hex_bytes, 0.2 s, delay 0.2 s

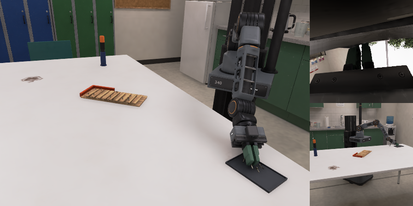R 313 439 578, -2 50 -87, 100 0 -3, 6. Base. Camera 469, 1 41 91, 100 -3 0

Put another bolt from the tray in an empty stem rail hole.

7D77D57A67E38097BDFFF800800800
